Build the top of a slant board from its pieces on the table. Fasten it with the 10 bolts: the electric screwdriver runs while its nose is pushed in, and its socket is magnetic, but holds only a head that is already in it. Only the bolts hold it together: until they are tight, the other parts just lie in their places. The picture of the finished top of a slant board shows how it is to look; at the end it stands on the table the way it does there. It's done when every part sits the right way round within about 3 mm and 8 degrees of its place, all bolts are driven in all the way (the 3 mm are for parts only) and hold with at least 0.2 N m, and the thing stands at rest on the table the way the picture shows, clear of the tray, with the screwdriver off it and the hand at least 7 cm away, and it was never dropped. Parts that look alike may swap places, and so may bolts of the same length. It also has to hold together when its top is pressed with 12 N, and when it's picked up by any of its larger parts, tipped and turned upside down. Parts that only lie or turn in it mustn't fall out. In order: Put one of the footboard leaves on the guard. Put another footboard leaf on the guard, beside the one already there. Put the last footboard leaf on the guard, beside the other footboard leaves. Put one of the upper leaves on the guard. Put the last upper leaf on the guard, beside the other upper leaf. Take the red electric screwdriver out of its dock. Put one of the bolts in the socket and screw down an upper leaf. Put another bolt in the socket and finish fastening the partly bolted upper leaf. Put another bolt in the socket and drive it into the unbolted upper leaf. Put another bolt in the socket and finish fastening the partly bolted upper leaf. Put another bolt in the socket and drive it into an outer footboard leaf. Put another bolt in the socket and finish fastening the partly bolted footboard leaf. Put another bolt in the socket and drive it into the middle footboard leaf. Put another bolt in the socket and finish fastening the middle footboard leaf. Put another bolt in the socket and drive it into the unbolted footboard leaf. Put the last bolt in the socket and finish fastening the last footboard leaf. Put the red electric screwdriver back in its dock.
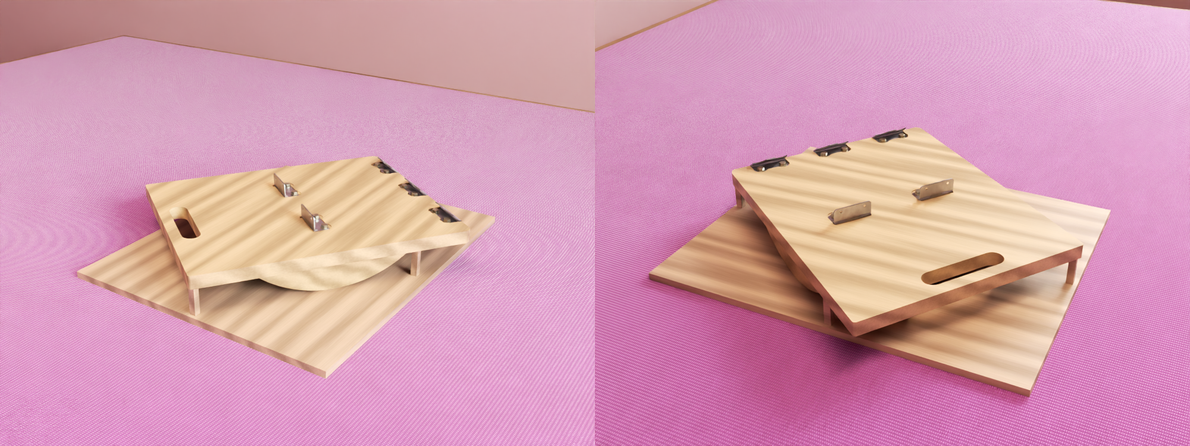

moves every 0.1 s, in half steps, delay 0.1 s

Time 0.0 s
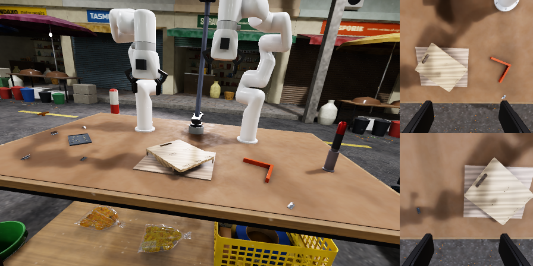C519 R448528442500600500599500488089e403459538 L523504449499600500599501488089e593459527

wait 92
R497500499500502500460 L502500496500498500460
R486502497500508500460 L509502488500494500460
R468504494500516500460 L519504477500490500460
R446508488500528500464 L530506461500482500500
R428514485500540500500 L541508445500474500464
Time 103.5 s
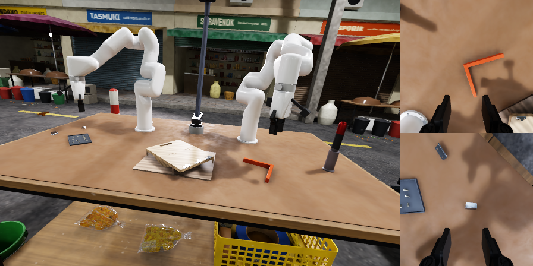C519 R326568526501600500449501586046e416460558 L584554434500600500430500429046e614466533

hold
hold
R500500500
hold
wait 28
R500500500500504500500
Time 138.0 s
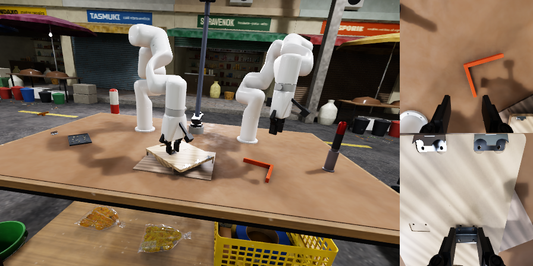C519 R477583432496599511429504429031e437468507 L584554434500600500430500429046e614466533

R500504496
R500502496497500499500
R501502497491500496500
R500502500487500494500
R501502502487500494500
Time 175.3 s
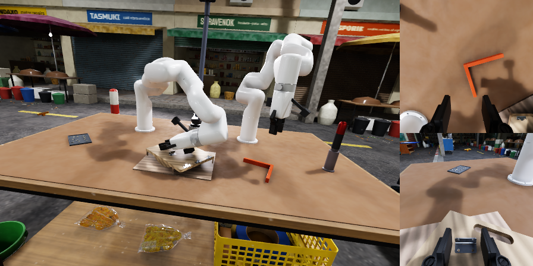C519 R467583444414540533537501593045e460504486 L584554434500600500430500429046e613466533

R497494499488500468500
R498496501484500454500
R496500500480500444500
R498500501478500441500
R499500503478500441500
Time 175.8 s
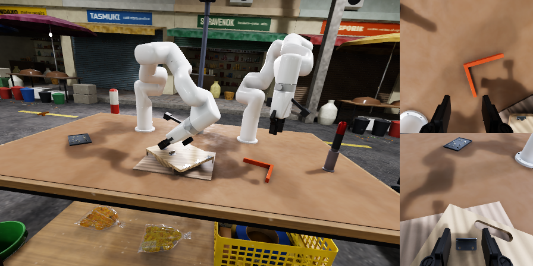C519 R466583444432568526537501593046e447483492 L584554434500600500430500429046e613466533

R498500501478500441500
R498500501478500441500
R498502501479500442500
R500502500480500447500
R497506499484500458500
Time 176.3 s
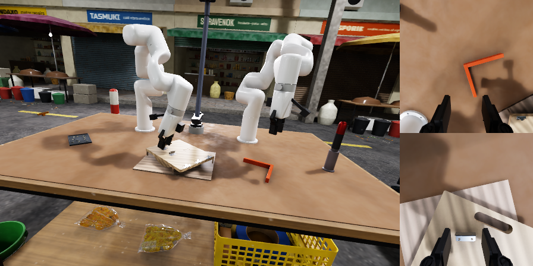C519 R466583445477597509537500593046e429464511 L584554434500600500430500429046e613466533

R497506499489500469500
R498508501494500483500
R499506498498500492500
hold
R498502501499502498474
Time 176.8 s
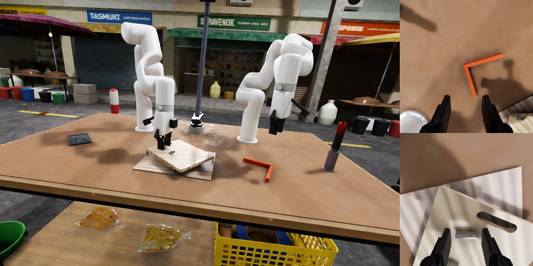C519 R466584445500600500537501593046e424461518 L584554434500600500430500429046e613466533

hold
R500498500500500500500
hold
hold
hold
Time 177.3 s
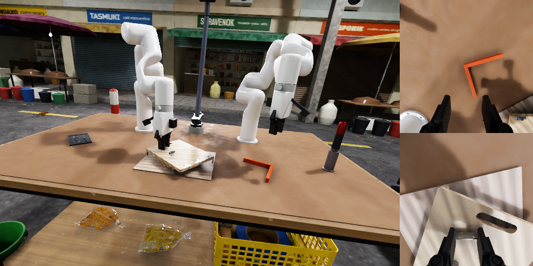C519 R466584445501600499538500593032e424461519 L584554434500600500430500429046e613466533

hold
hold
hold
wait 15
R500498500
R500490500
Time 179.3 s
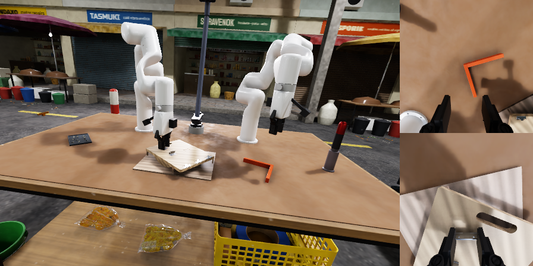C519 R466584445501600499537500593031e424461518 L584554434500600500430500429046e613466533

R502476499
R502462499
R500454500
R500448500
R500456500
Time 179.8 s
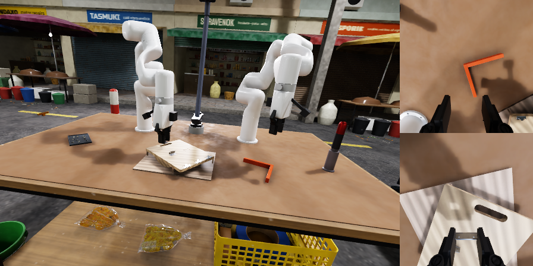C519 R466576445501600499537501593031e424460524 L584554434500600500430500429046e613466533

R500468500
R498484501
R500492500
hold
hold
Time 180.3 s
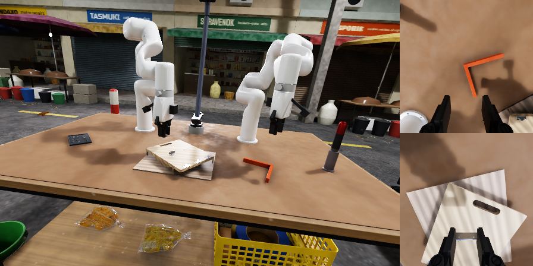C519 R466569445501600499537500593031e423459528 L584554434500600500430500429046e613466533

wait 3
R503500501
R512500500501504502500
R523500500502510503500
R533500501504516502500
R540502504505520504500e517506478
R544506504506522506500
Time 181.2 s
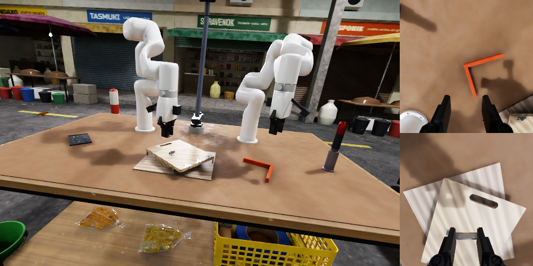C519 R469569445499600500542500591031e424459526 L584554434500600500430500429046e613466533

R547506504506524506500e534510479
R547504504507524503500e541510487
R551498504505522504500e544510492
R546496503505522504500e544512495
R541494506505518504500e542512500
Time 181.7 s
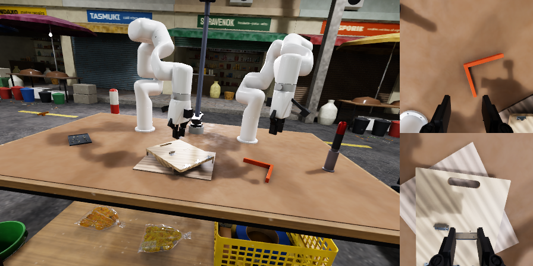C519 R483570446496600508563497578031e433462521 L584554434500600500430500429046e613466533

R533492504504514502500
R523494503503508501500e523506503
R509498499
hold
hold
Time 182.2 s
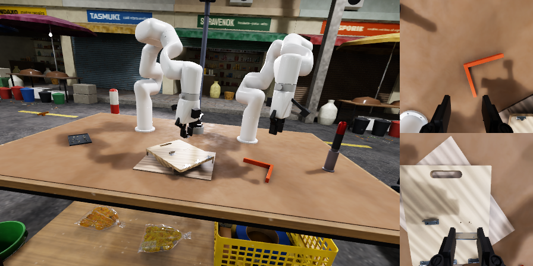C519 R490569446495599511571496570031e441464521 L584554434500600500430500429046e613466533

hold
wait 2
R500496500
R500490500
R500490500
R500502500
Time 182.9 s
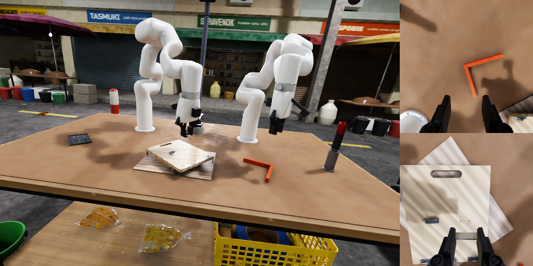C519 R491568446495599511571496570031e440464521 L584554434500600500430500429046e613466533

R501520502
R501542502
R500554500
R498556501
R501544502
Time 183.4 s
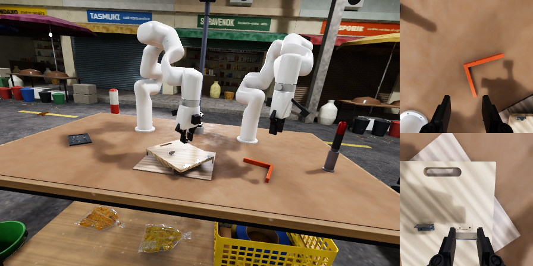C519 R491577446495599511571496570031e444465519 L584554434500600500430500429046e613466533

R501532502
R501516497
hold
R500500500
hold
hold
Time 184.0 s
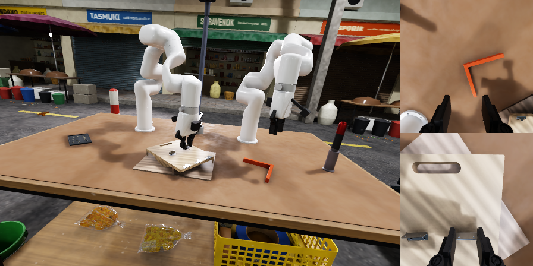C519 R491583446495599511571496570031e446467517 L584554434500600500430500429046e613466533

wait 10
R500502500
R500504500
R500506500
R499506498
R499506498
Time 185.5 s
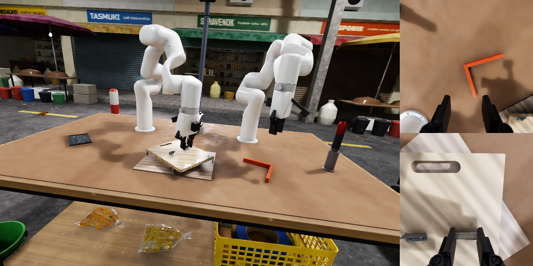C519 R491583446495599511571496570031e447467517 L584554434500600500430500429046e613466533

R498504497
R498502497498498501500
R501500497492498498500
R502502499486500497500
R501502502485500495500
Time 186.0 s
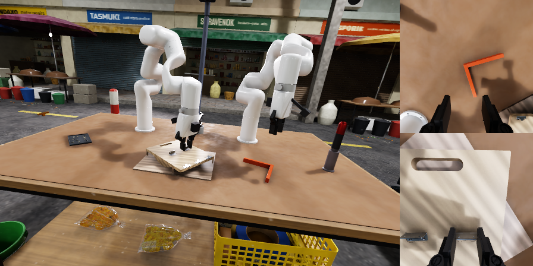C519 R491584446496600507570498571031e447467517 L584554434500600500430500429046e613466533

R500504504489500493500
R499502503
R498500501499500498515
R500500500500500500512
hold
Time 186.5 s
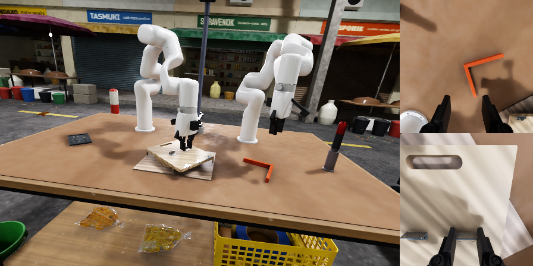C519 R491585446499600500571500571033e444465520 L584554434500600500430500429046e613466533

hold
hold
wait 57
R500498500 L500498500
R500490500 L500492500
R500480500 L500482500e509506504
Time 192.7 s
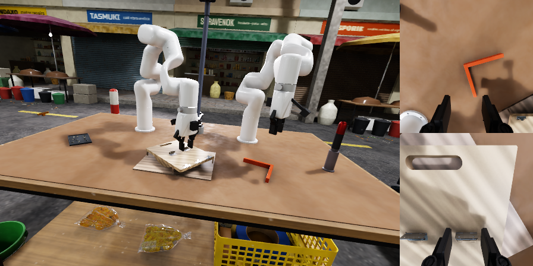C519 R491585446499600501571500571043e444466520 L584554434500600500430500429046e613466533

R493468497 L500468500
R484458496500498500466 L500454500
R462452490500496500500 L499442498
R441456487501496502500 L502436499
R418462480500496500500 L500438500e507504503
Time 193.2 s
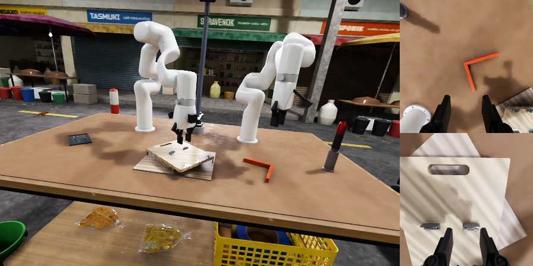C519 R487575445499600500569500572036e437462523 L584544434500600500430500429046e615468535

R407470477500492500500 L498446501
R397474473500492500500 L498462501
R402476473500492500500 L500478500
R398480470501494502500 L500490500
R396484471501494502500
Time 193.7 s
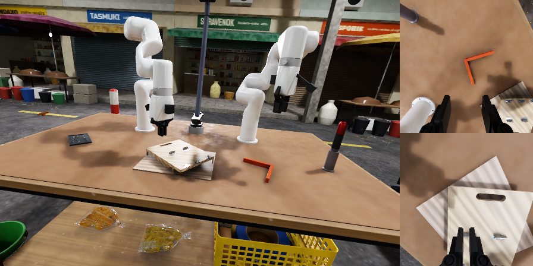C519 R462567439500600500565501576008e424459526 L584532434500600500430500429046e616468536

R401488476500492500500
R394488475500492500500
R394492480500492500500
R394496482500492500500
R394500487500494500500
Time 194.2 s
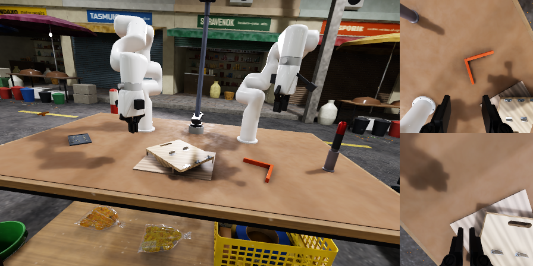C519 R433563433500600500559500581008e417458528 L583531434500600500429500429046e616468536

R395502493500494500500
R394502498500492500500
R395504507500492500500
R394508517498494501500
R402512527498494501500
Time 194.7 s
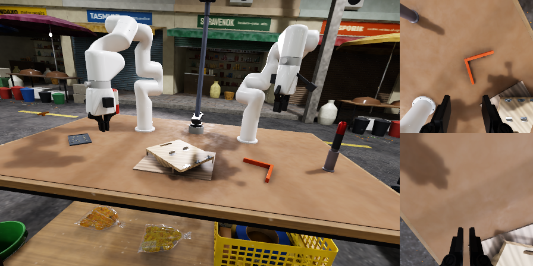C519 R407564431500600500553500585008e414459528 L583532434500600500429500429046e616468536

R405514536500492500500
R406514545500492500500e473500521
R410516556501492502500
R420516560500492500500
R427518569500492500500
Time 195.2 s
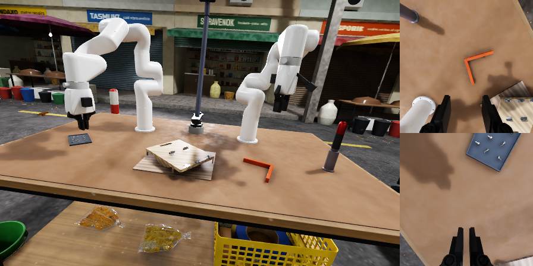C519 R377568443500600500547500588008e408458533 L583532434500600500429500429046e616468536

R431520579500494500500
R439522586500494500500e464510568
R447520586498492501500
R454520582
R462516565501494502500
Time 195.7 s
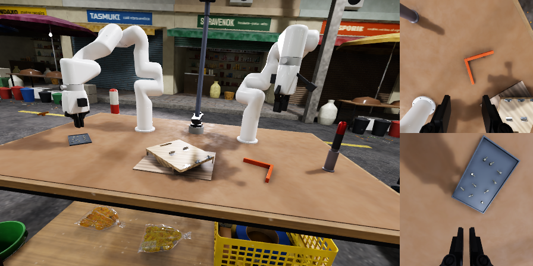C519 R360573465501600499540501591008e399460549 L583532434500600500429500429046e616468536

R471512548
R481508530500498500500
R492504514
hold
hold
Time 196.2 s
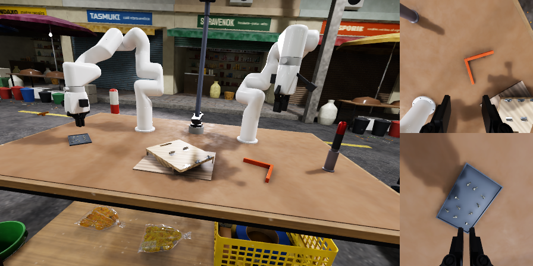C519 R353576477500600499538501593008e399462557 L583532434500600500429500429046e616468536

hold
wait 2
L502500499
L506498499
L512494497499504498500e490496506
L523490495497508499500e479492512
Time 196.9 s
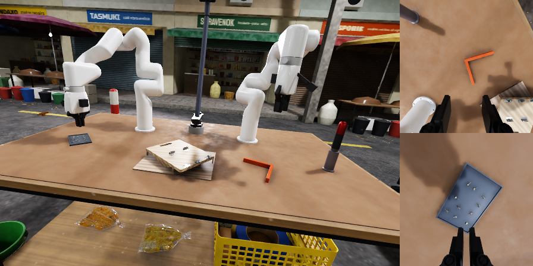C519 R353576477500600499538501593008e399462556 L584531434500600500429500429046e616468536

L531486493496510498500e472490515
L541484494498512497500e464488514
L548480494498518497500e454484513
L558480495500520496500e447484513
L562482495499522494500e443482506
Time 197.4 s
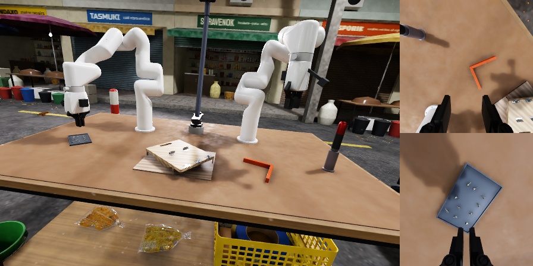C519 R353576477500600499538501593008e399462556 L593528432502600497422500437046e607465539

L567486495500524493500e441484498
L573488498501526495500e438484491
L573492501502528496500e443484483
L578496502505528497500e448486473
L582500504506530499500e453488465
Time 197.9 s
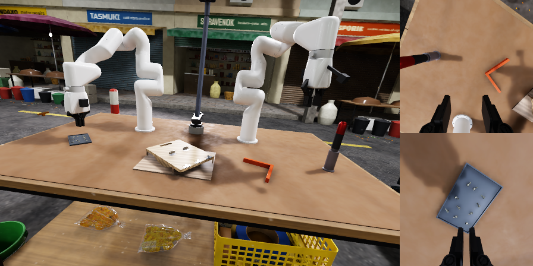C519 R353576477500600499538501593008e399462556 L614524431507600497408505460046e591461539

L581506507504532500500e460490461
L581510510504530500500e471492459
L578514514505528501500e481494458
L579514515505528504500e489496458
L573516517503526505500e498496462
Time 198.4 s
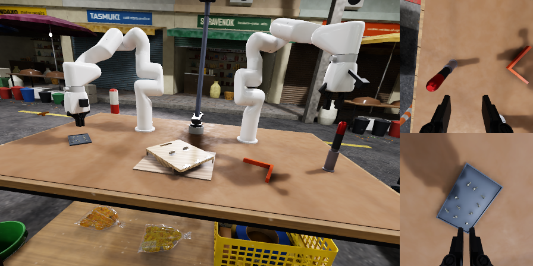C519 R353576477500600499538501593008e399462556 L636526433506600500401506488046e582458528

L564518517500524504500
L558516519499520505500e505500474
L550514517500518504500
L539514514499514503500
L528510511498510501500
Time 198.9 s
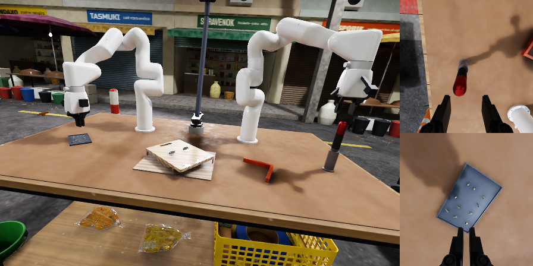C519 R353576477500600499538501593008e399462556 L652530437501600500400501509046e583458519

L516504507
L507502503500502500500
hold
L500500500
hold
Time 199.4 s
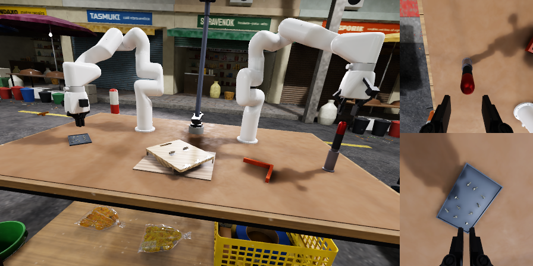C519 R353576477500600499538501593008e399462556 L656531439500600499401500512046e584458518

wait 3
L500500500500500500506
hold
hold
L498504501
L498508501501500502500
L498510501
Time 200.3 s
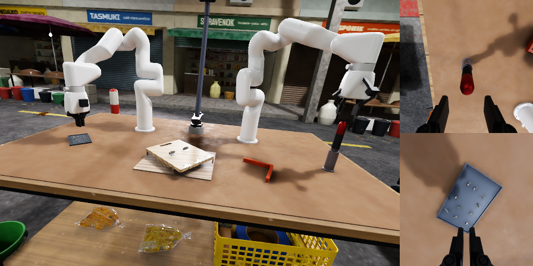C519 R353576477500600499538501593008e399462556 L655532439500600499401500512052e584458518

L501508502
hold
hold
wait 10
L499504498
L499510498
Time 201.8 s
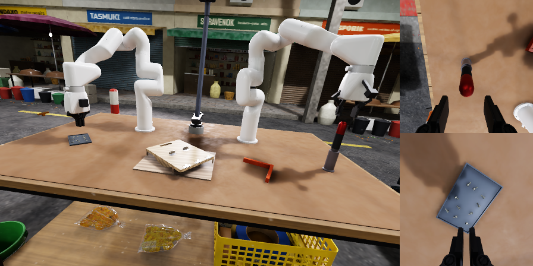C519 R353576477500600499538501593008e399462556 L655533439500600500401500512052e584458518

L499522498
L499534498
L499544498
L499552498
L500556500
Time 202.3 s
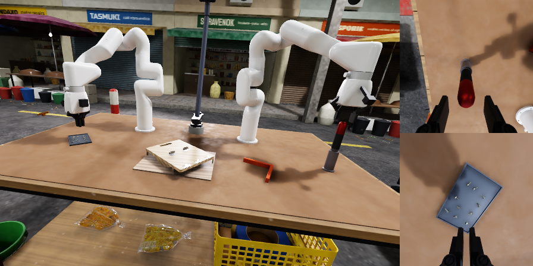C519 R353576477500600499538501593008e399462556 L655540439499600500401499512052e585458517

L500552500
L500538500499500498500
L499526498
L500514500
hold
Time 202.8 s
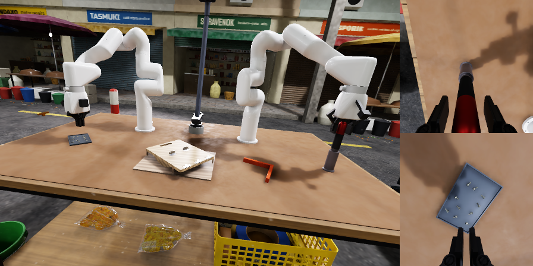C519 R353576477500600499538501593008e399462556 L655552438500600500401500512052e587458514

hold
L498500501500500500463
hold
hold
hold
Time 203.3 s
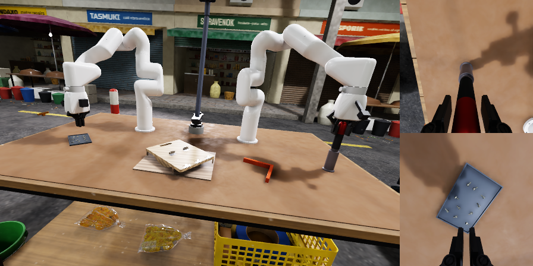C519 R353576477500600499538501593008e399462556 L655553438500600500401500512039e587458514

hold
hold
hold
hold
hold
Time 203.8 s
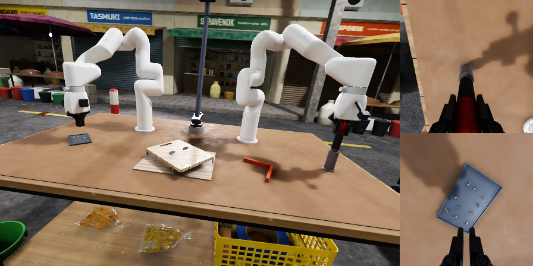C519 R353576477500600499538501593008e399462556 L655553438500600500401500512030e587458514

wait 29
R500494500 L500492500
R500488500 L500482500
R498482501 L502462499
R498478501 L503444498
R500480500 L502430499
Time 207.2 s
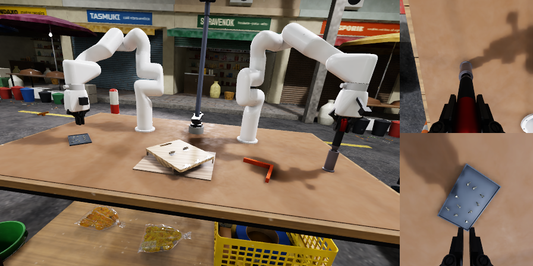C519 R353573477500600499538501593008e399462559 L655548438500600500401500512030e586458515

R500484500 L499424498e484498508
L498422497
R500496500 L492424495
L478432490
L457440484499500503500
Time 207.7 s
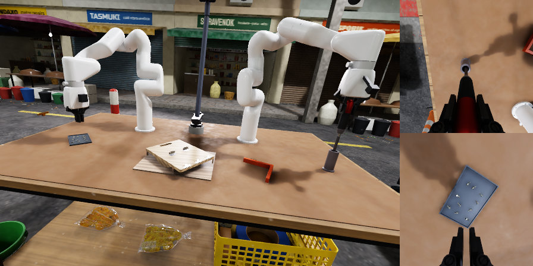C519 R353570477500600499538501593008e400463561 L654528438500600500401500512030e583458518

L433454475498500504500
L420464469496500505500
L406472463497502507500
L403476467499500505500
L398476470497500507500
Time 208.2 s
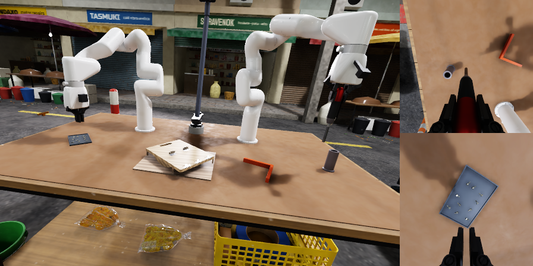C519 R353570477500600499538501593008e400463561 L635518431496600498401497512030e579458522

L393478473497500507500
L399480479497500507500
L395482481497502507500
L393482485497502507500
L397484488499500505500
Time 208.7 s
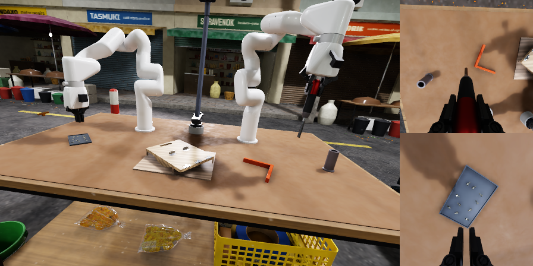C519 R353570477500600499538501593008e400463561 L604512425490599495401491514030e574458527

L393486490497500507500
L391486493497500507500
L393488501497500507500e480506521
L391492505497500507500
L394492506497500507500
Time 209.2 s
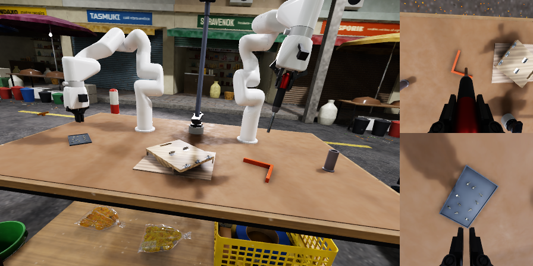C519 R353570477500600499538501593008e400463561 L574509424484599493402486514030e570459533

L396494506497500507500
L394496510497502507500
L395500512497502507500
L393502516497500507500
L395502519497500507500e488508519
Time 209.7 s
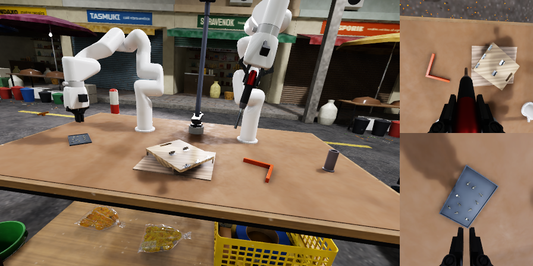C519 R353570477500600499538501593008e400463561 L548509426479597490403481515030e568461538

L397504523497500507500
L395504524497500507500
L397504527497500507500
L399506530497502507500
L397508534495502508500
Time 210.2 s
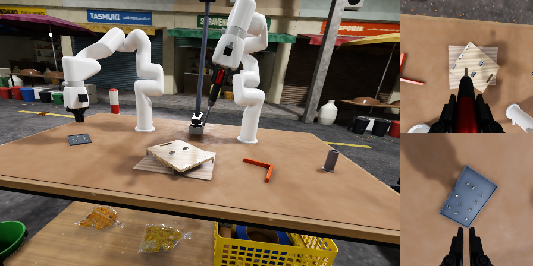C519 R353570477500600499538501593008e400463561 L516510434473596488404475515030e566462542

L397512539e490508515
L399512542496500505500
L405514541495500508500
L406518545496500509500
L407522551497500507500
